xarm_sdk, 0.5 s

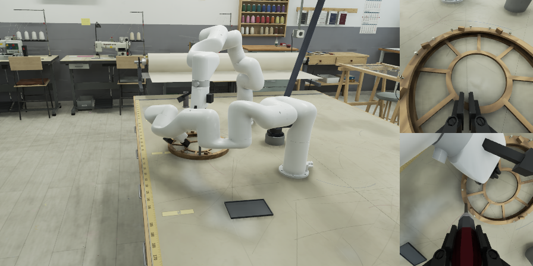R 436 137 196, 0 2 -100, -56 -83 -1, 32. L 481 5 34, -61 -36 -70, -50 87 0, 7. Camera 728 1462 645, -20 -91 -35, -98 21 2
right.set_servo_cartesian([435.6, 136.6, 195.6, -179.1, 0.4, -34.2])
right.set_gripper_position(302)
left.set_servo_cartesian([480.6, 5.2, 34.1, -179.7, -45.2, -150.3])
left.set_gripper_position(67)

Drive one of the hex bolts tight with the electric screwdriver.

right.set_servo_cartesian([434.5, 134.8, 187.3, -180.0, 0.2, -34.2])
right.set_gripper_position(0)
left.set_servo_cartesian([479.6, 6.2, 27.2, -180.0, -45.0, -150.1])
left.set_gripper_position(80)
